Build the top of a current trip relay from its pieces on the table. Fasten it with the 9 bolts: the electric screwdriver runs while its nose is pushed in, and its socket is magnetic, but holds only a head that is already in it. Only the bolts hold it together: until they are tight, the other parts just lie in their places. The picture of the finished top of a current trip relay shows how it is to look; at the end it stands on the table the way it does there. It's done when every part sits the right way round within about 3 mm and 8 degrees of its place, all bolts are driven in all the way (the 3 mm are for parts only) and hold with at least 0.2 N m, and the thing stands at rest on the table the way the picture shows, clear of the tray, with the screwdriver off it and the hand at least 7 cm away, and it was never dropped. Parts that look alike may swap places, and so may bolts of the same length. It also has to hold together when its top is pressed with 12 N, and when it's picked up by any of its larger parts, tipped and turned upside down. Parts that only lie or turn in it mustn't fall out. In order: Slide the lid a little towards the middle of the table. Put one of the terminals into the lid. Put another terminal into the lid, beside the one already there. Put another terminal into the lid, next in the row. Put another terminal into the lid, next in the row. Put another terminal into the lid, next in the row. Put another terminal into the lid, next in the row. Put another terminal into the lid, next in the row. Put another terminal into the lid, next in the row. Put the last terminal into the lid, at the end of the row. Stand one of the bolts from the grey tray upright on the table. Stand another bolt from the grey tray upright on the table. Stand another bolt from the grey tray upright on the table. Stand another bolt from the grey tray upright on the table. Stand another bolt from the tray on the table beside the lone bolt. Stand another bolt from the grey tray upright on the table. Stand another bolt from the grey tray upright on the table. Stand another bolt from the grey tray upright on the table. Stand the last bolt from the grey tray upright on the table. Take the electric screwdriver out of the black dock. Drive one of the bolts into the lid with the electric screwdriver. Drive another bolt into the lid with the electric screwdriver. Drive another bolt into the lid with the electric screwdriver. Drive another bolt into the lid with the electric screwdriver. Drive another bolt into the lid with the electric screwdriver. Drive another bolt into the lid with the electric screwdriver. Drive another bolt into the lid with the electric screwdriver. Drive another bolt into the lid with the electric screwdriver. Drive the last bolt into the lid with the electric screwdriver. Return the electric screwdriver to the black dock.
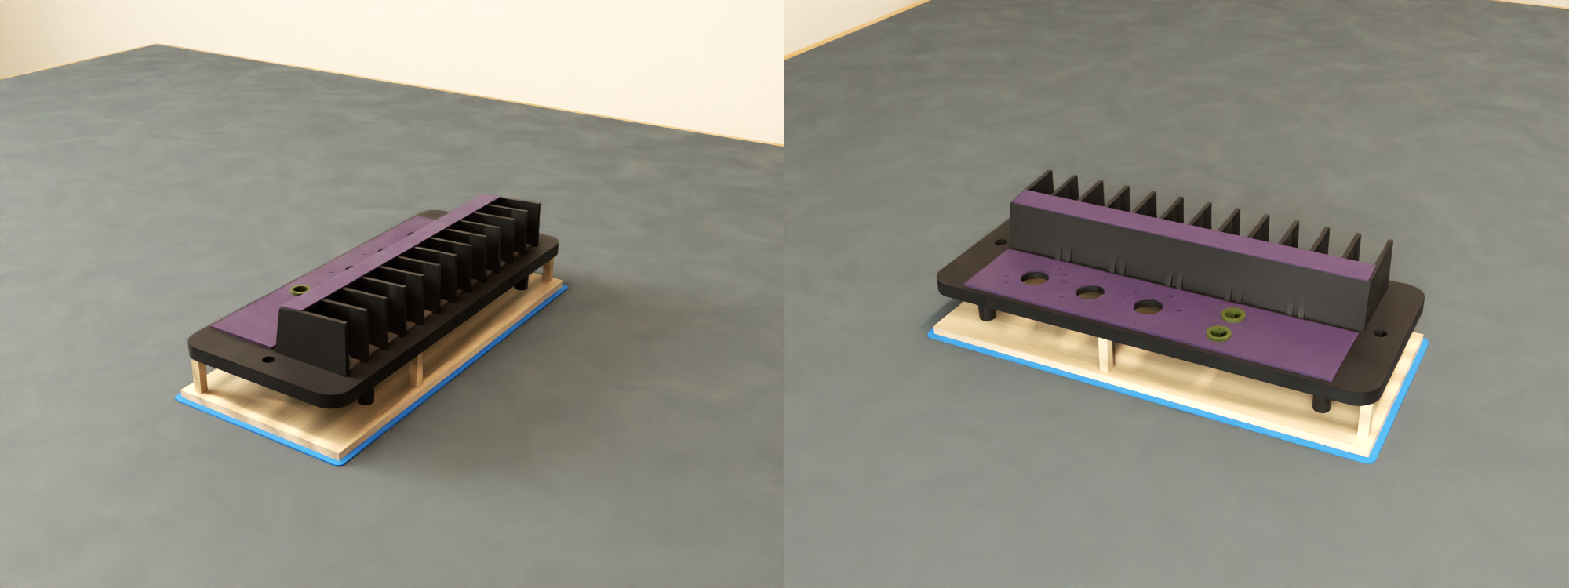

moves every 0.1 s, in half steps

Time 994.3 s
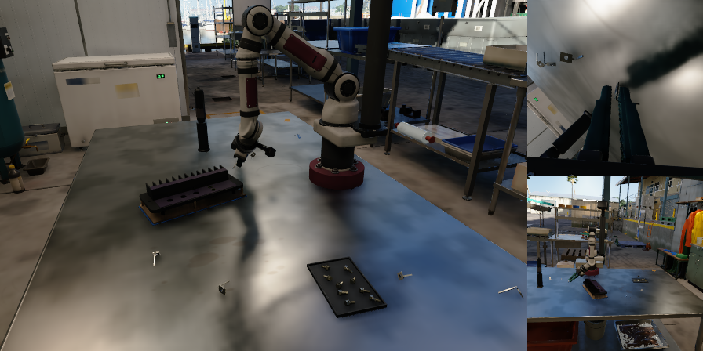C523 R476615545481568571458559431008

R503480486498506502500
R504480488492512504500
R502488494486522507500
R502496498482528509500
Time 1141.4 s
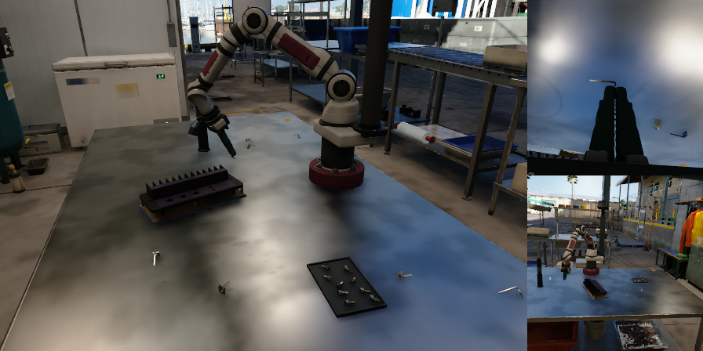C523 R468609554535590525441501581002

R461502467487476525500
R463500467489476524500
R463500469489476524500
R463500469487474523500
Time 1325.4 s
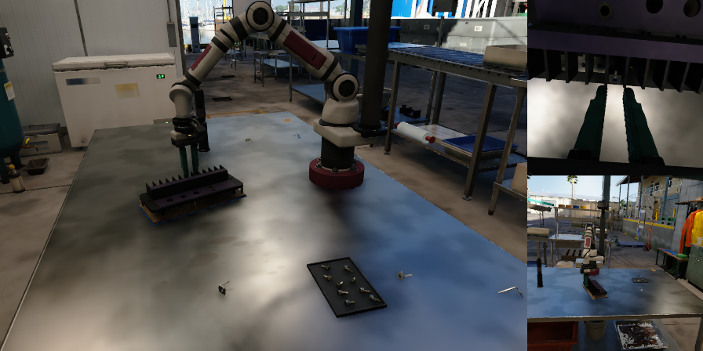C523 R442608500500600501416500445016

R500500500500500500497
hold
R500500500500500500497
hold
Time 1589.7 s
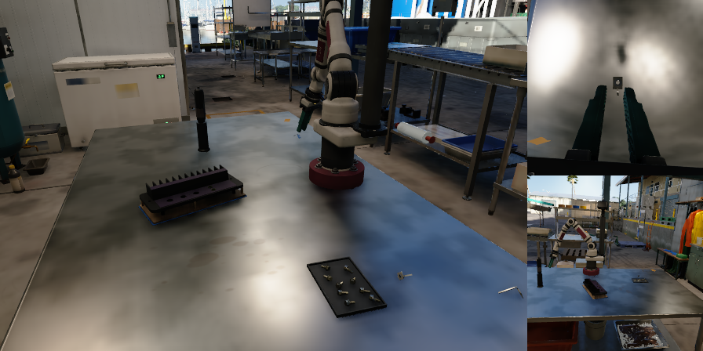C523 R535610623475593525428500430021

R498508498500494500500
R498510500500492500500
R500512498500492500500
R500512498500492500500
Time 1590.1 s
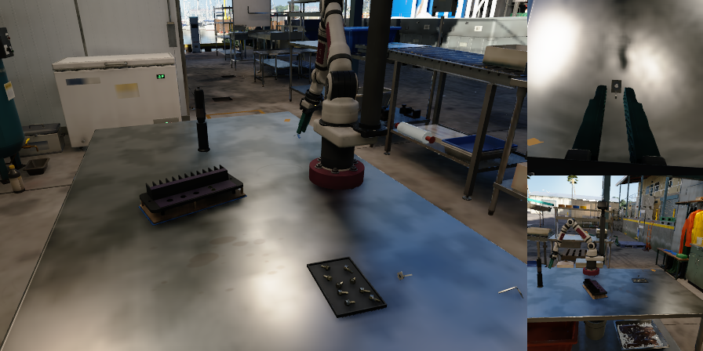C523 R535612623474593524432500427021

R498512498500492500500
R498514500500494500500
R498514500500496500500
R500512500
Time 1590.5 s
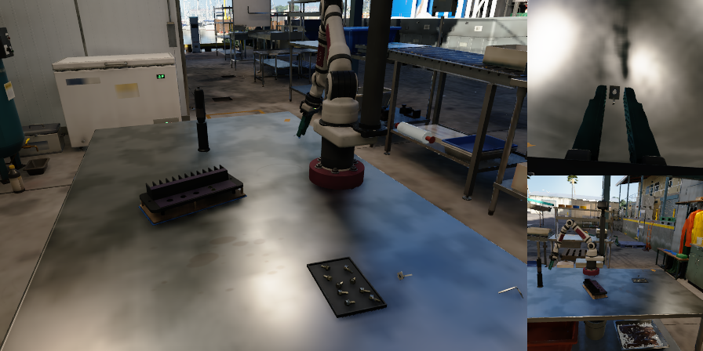C523 R535615622473594522436499424021

R500512500
R500510500
R500508500
R500506500
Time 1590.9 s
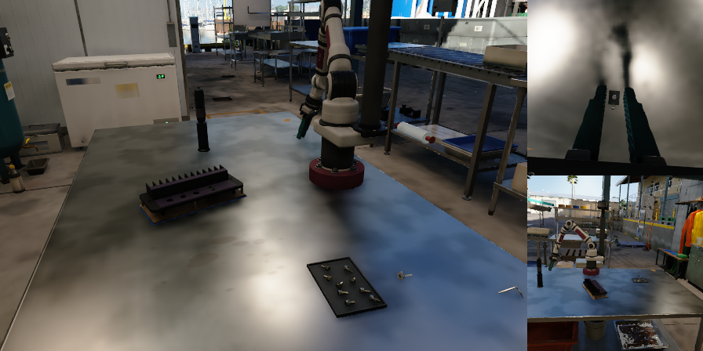C523 R535617622472593522436499423021

R500504500
R500504500
hold
hold
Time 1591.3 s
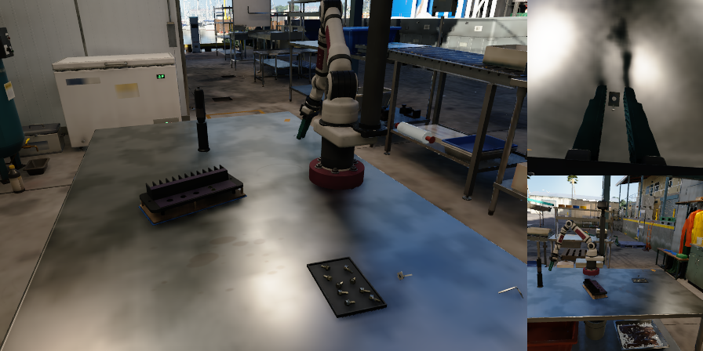C523 R535617622472593523436500423021

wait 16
R498504502
hold
hold
hold
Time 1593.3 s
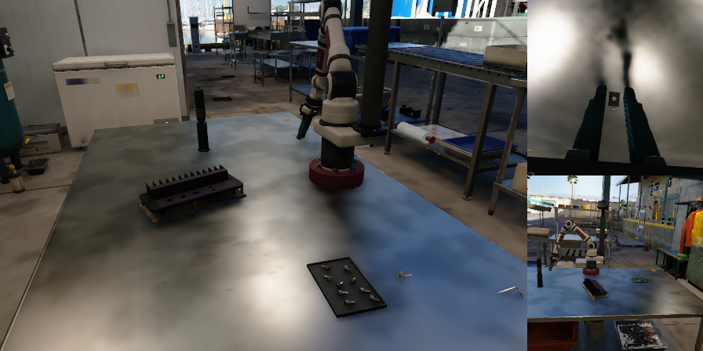C523 R535617622473594522436500423021

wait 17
R498504504
hold
hold
hold
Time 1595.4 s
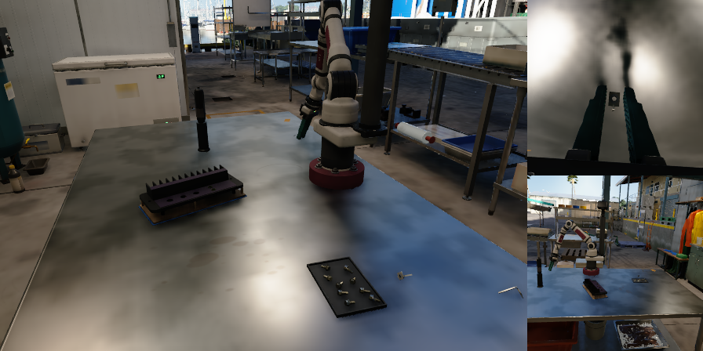C523 R535617622473594522436499424020

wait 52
R498504504500498500497
hold
R498504504500500500497
R498504504500500500497
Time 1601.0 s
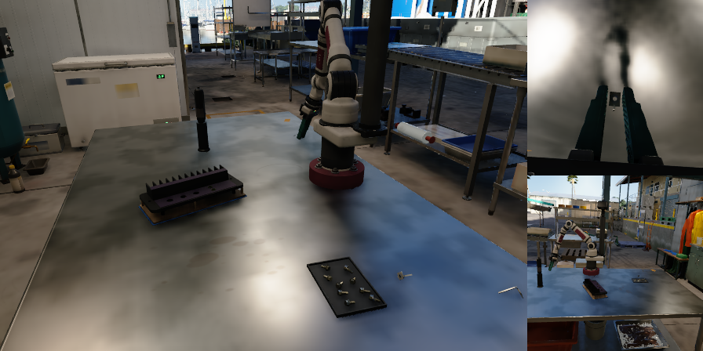C523 R535617623473594522436500423018

hold
R496504502502500502497
hold
R498504502500500500497
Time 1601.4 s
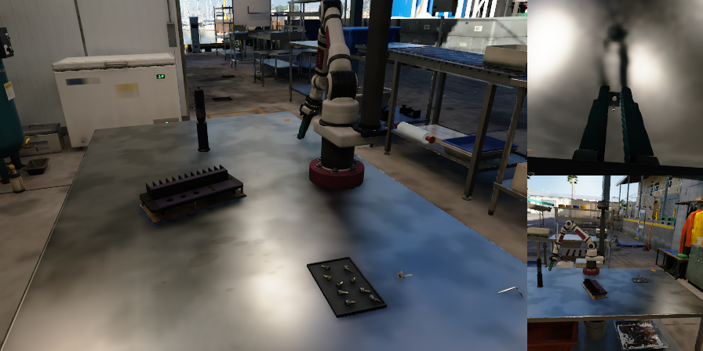C523 R535617623473594522436500423013

hold
hold
hold
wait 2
R498504502500500502497
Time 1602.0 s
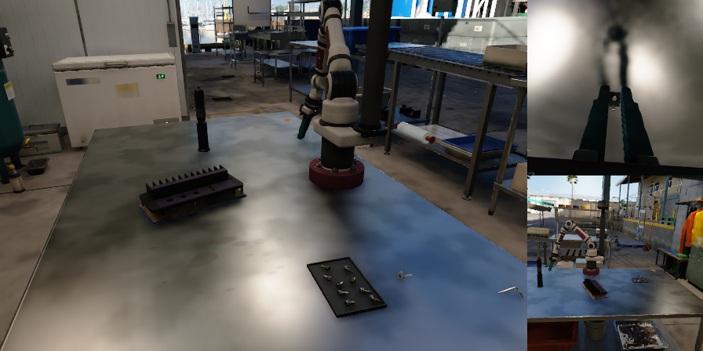C523 R535617623473594522436500423013

hold
hold
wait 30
R498502502
R498496502
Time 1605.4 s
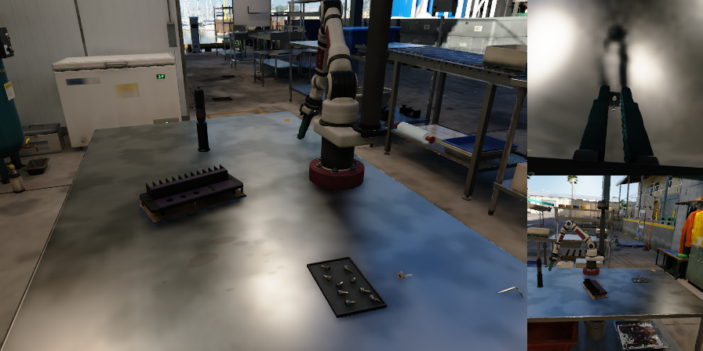C523 R535617623473594522436499423013

R496486500
R494474494502496500500
R487468482502490498500
R477472469502482498500
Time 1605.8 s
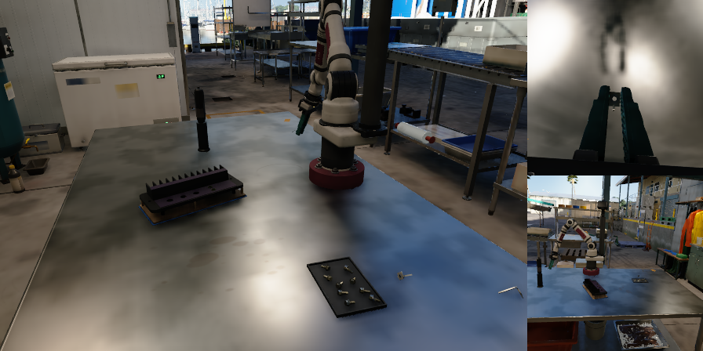C523 R533612620473594522440501420013

R466480457502472496500
R458486448504466496500
R452490442504464496500
R450492440504464494500
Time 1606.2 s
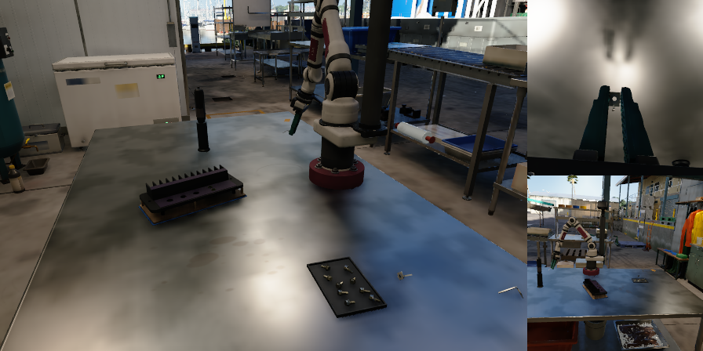C523 R525609611471594518458505409013

R450492438504462494500
R450492440504460496500
R452492442504460496500
R450492440502462496500
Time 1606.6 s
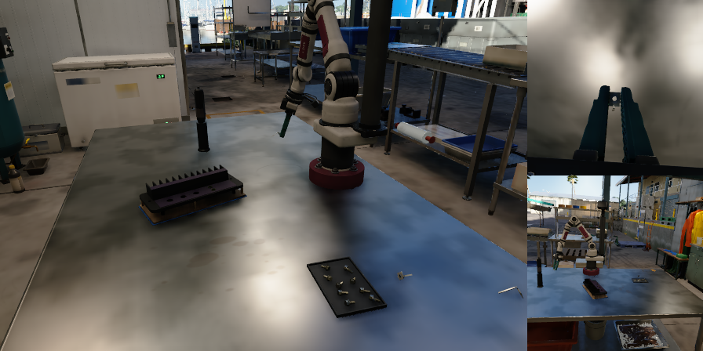C523 R513607596471595513489511401013

R449492436502462496500
R452494438504462496500
R452494440504462496500
R450494438504462496500
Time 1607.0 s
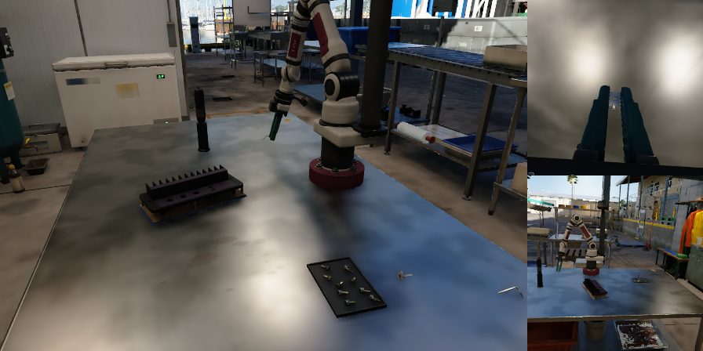C523 R503606583472596509517514402013

R450492438504462496500
R450492440502462496500
R452490440502462496500
R452488438504462496500
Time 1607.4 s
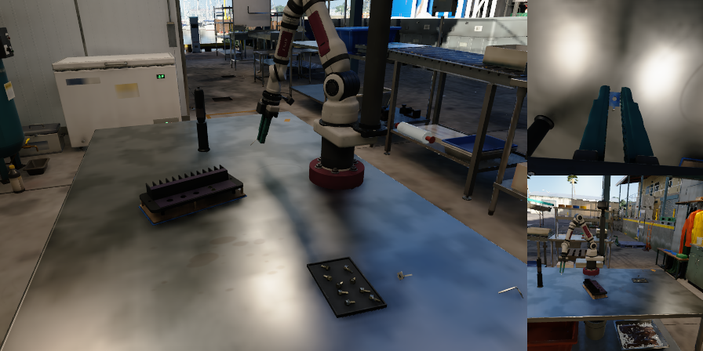C523 R494604572474597505540515410013

R450488438504462496500
R448488438502462496500
R446486438502462496500
R448486438502462496500
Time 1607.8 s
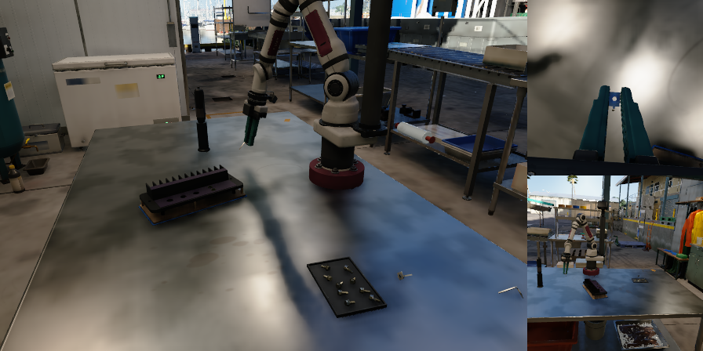C523 R482602557478598501567516428013

R452488438502462496500
R452488438504460496500
R452490438504460496500
R452490440502462496500
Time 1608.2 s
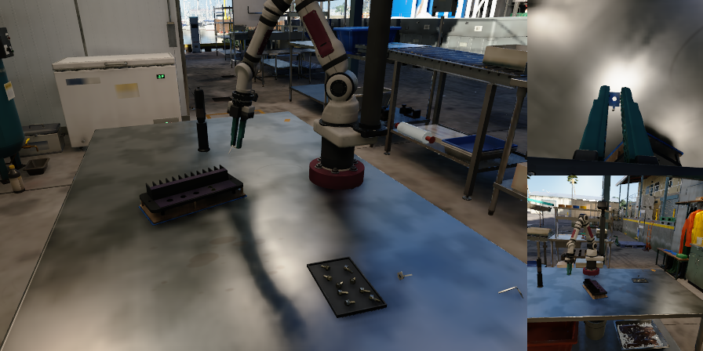C523 R473600545482598500584515447013

R450490440502464496500
R448492440502462496500
R448492438504462496500
R450490438504462496500
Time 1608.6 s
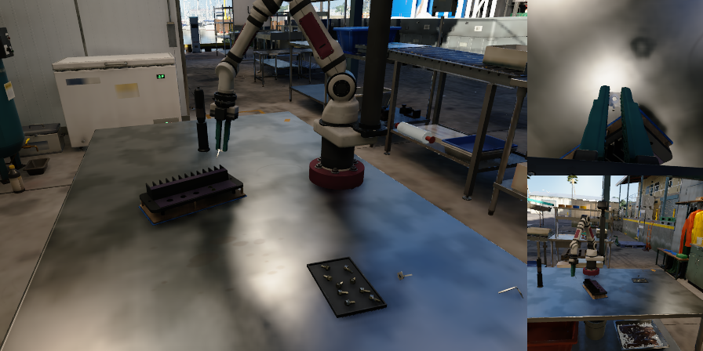C523 R461598531487599499596512476013

R450490440502462496500
R450490438502462496500
R450490438502462496500
R450492438504462496500
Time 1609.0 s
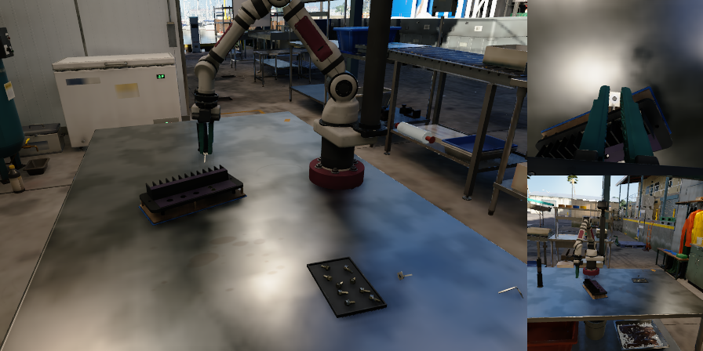C523 R451596518492600498600508504013

R450492438504462496500
R450492440502462496500
R450492440502462496500
R452492440504464496500
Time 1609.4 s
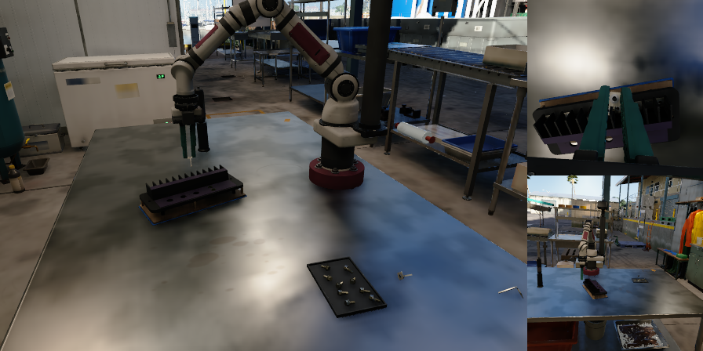C523 R441594505497600500595503532013

R454494442504466496500
R458498446502468496500
R464508453502472498500
R477520469500482500500
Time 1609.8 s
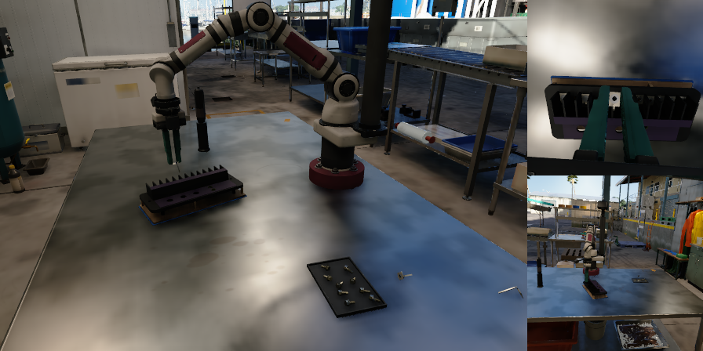C523 R433594494500600502585499552013

R489530480500490500500
R496530490
R500526496
R500522498
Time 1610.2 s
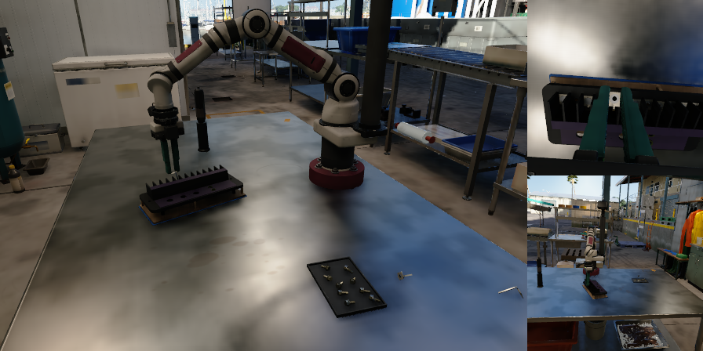C523 R432600493500600502584499554013

R500516498
R500512498
R500510498
R500508498
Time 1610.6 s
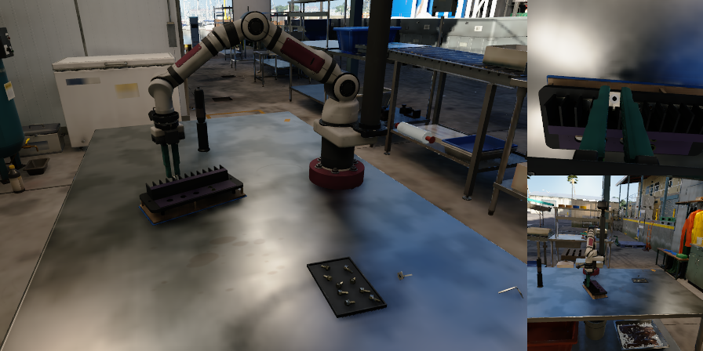C523 R432603492500600502584499554013

hold
R500504498
hold
R500502500
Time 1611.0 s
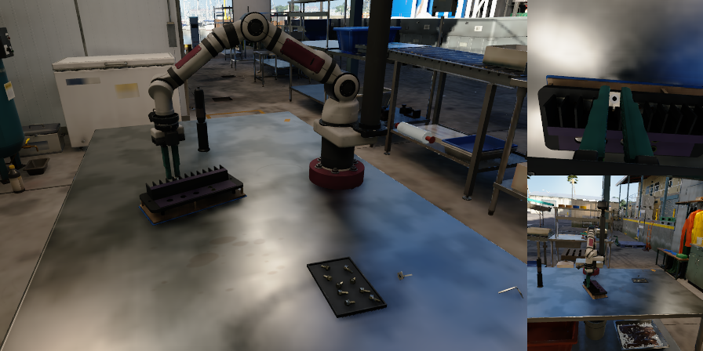C523 R432604492499600502584499554013

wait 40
R502500498
R504500496
R506502494
R506502494
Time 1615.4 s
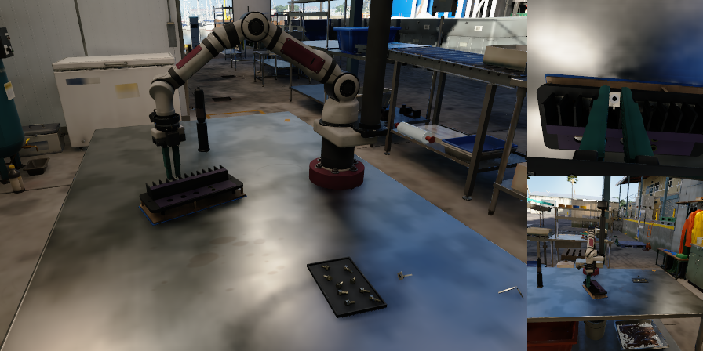C523 R433604491499600502584499554013

hold
hold
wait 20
R500500500500502500500
hold
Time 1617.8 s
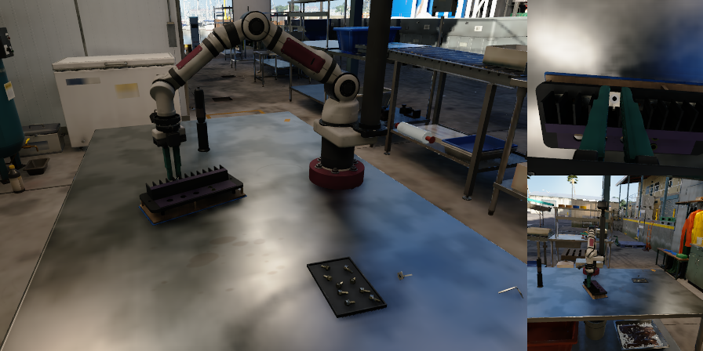C523 R433604491499600502584499554013

hold
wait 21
R500502500
R500504500
R500504500
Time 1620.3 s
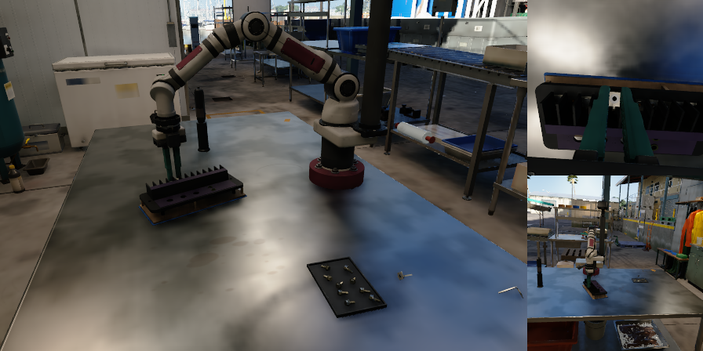C523 R433605491500600502585499553013

hold
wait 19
R502502500
R502504498
hold
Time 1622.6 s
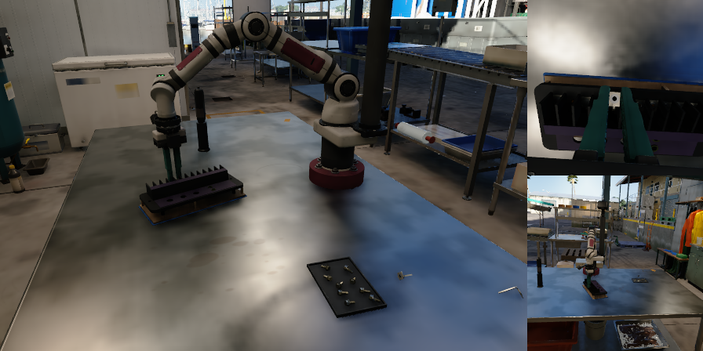C523 R433605491499600502585499553013

R500502498
R500502498
R500504498
hold
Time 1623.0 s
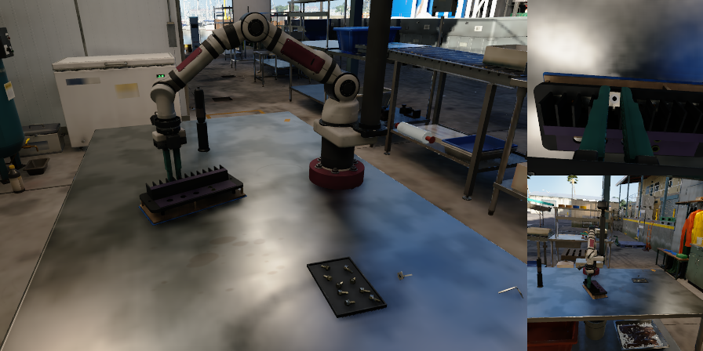C523 R433606490499600502585499553013

R502504498
hold
R500502498
hold
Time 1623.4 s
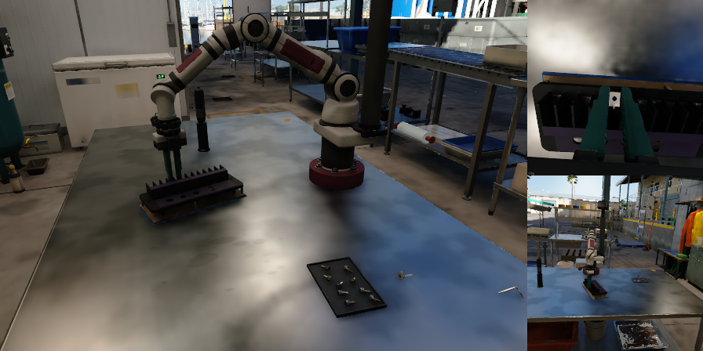C523 R434606490500600502585499553013

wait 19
R500500500500500500506
hold
hold
hold
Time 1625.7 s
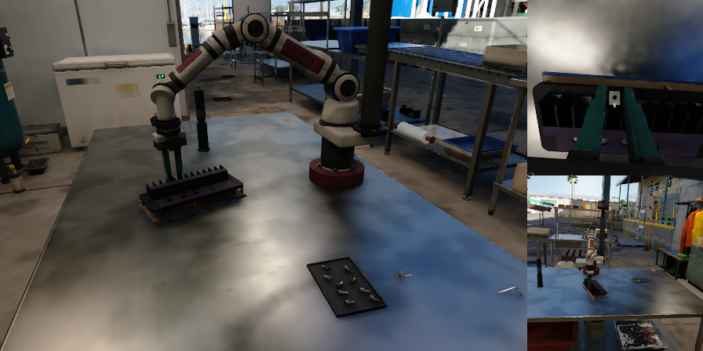C523 R434606490500600502585499553019

hold
R498502502
R496506504498500500500
R496506506498498500500
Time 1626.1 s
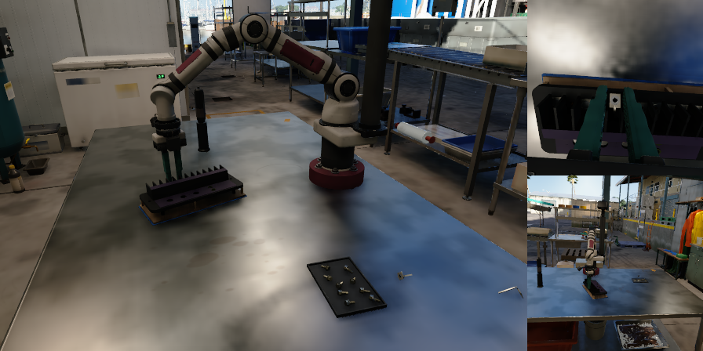C523 R433607491500600501584500554019

R496506508498498500500
R494506508498498500500
R496504506498498498500
R498502504
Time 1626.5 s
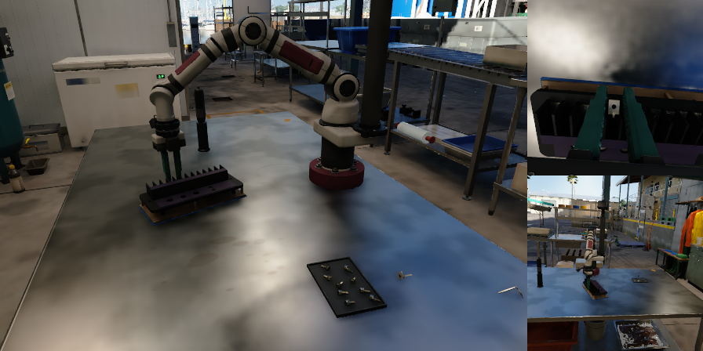C523 R432608492500600500584500555019

hold
hold
R500500500500500500497
hold
hold
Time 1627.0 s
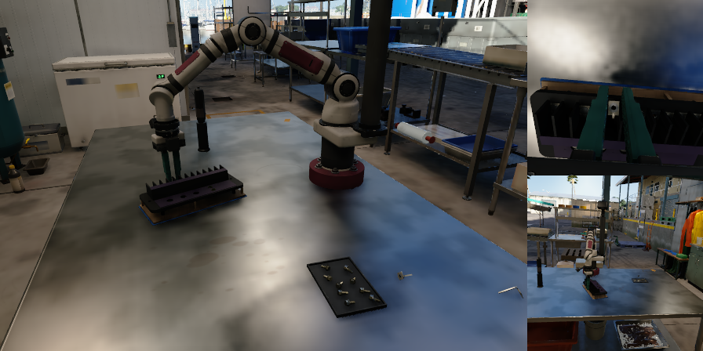C523 R432608492501600500584500555016

R500500500500500500497
hold
R500500500500500500497
hold
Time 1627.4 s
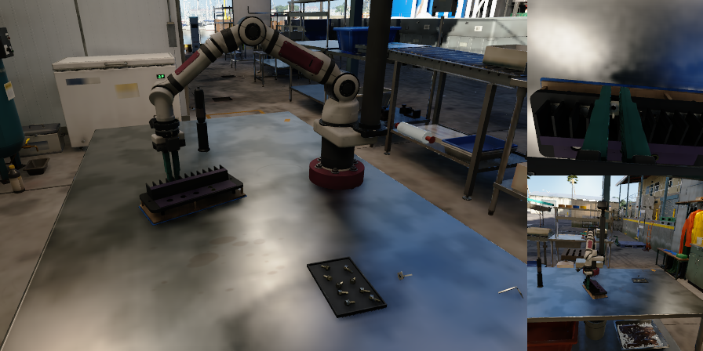C523 R432608492501600500584500555010

R500500500500500500497
hold
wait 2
R502502498
R502502496
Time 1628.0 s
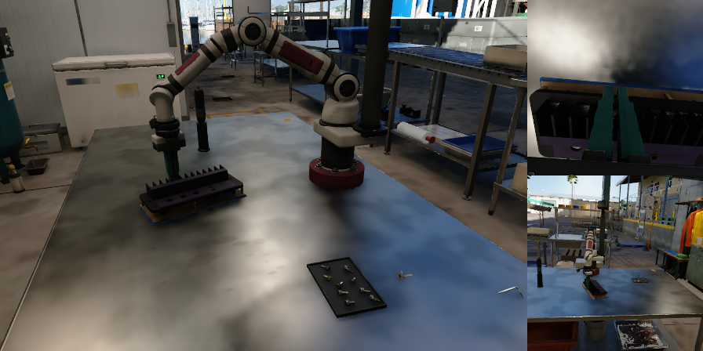C523 R432608492501600500584500555004

R502500496
R502500496
hold
R502500498
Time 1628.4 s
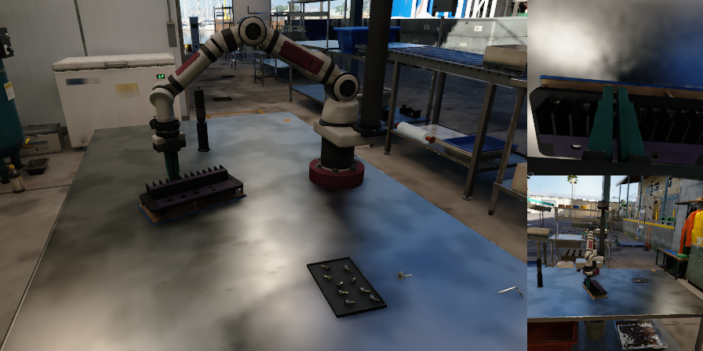C523 R433608491501600500584500555004

R504500496
hold
R502502496
R502502496
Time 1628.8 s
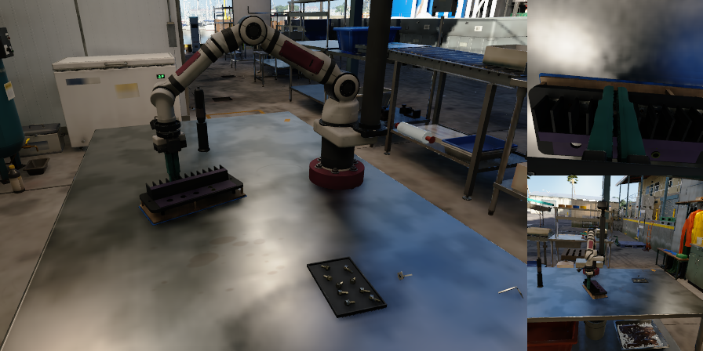C523 R433609491501600500584500555004

hold
hold
hold
hold
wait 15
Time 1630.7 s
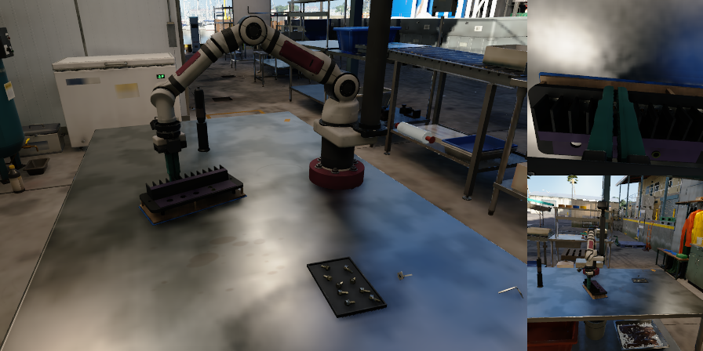C523 R433609490501600500584500555004

hold
hold
hold
hold
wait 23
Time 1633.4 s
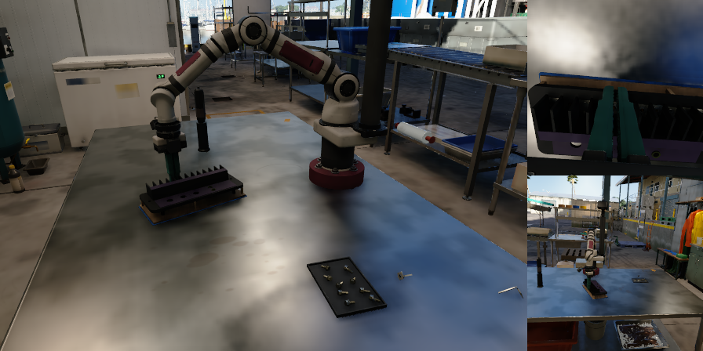C523 R433609490501600500584500555004

hold
hold
hold
hold
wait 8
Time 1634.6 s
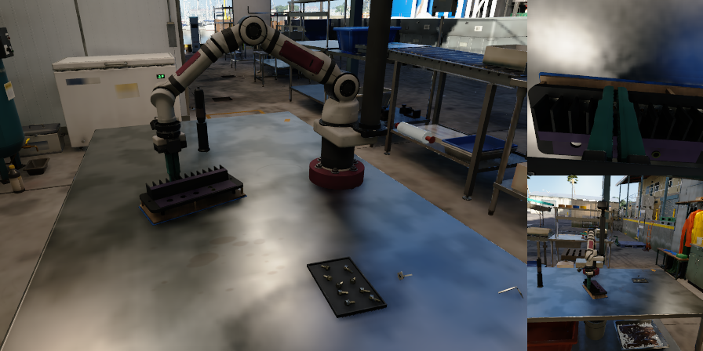C523 R433609490501600500584500555004

hold
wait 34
R500496502
R498490504
R496480506
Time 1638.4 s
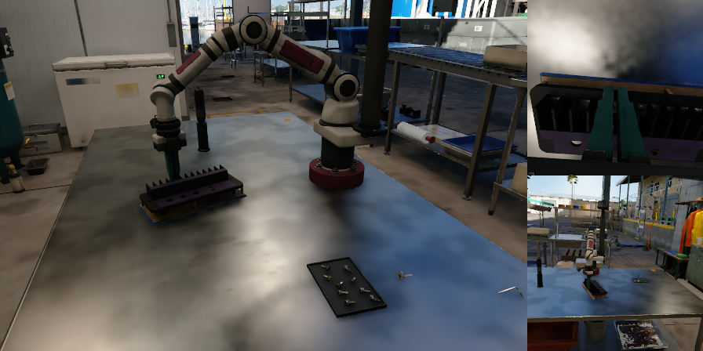C523 R433608491500600500584500555004

R494468508500500500517
R496454510
R500442508
R520444493498498500500
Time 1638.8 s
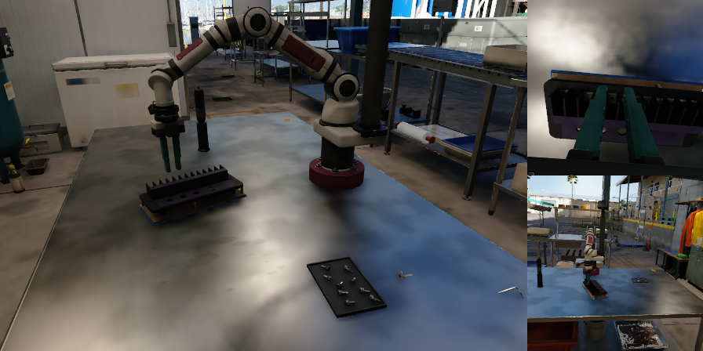C523 R433597492500600500583500555021

R549456470496496500500
R570466451494496500500
R578468445494494498500
R582470443494494496500
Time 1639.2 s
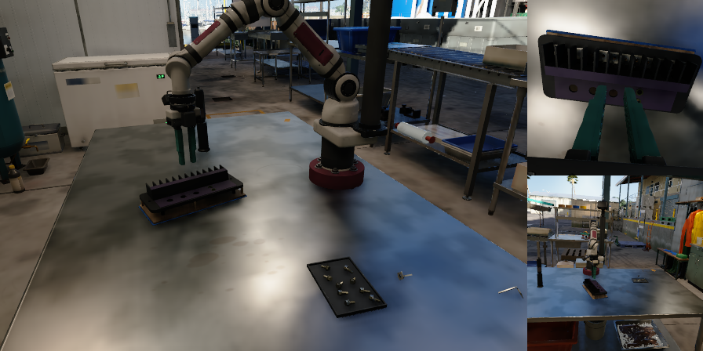C523 R448589482499600496581503558021

R582470439494494496500
R582472439494496496500
R584472439494496494500
R584472439494494494500
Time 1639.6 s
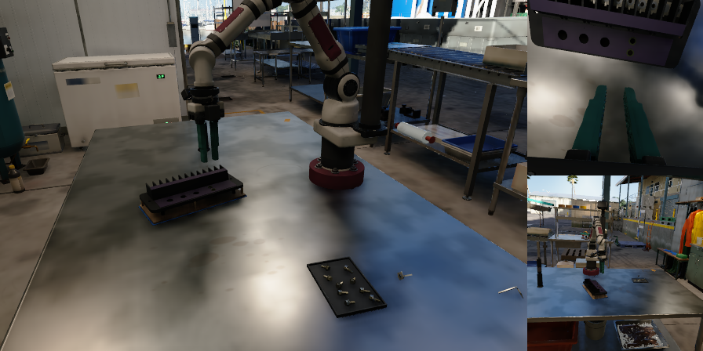C523 R465582470501600492579504561021

R582472437494494494500
R582472437494494494500
R582474439494494494500
R582474439494494494500
